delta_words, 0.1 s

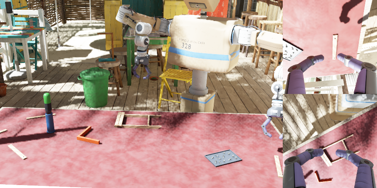R 4 605 1752, 0 100 0, 83 0 -55, 27, tips 0 -23 130, 0 21 130. L 636 725 1255, -11 92 -38, 96 0 -28, 31, tips 0 26 137, 0 -21 134. Base. Camera 828, 0 37 93, 100 0 0

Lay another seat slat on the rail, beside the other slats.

R right 0 tipaway 0 open 1i500500500 L right 14 down 29 near 28 tipnear 1 cw 1 close 6t500495494i500501497 B500500500
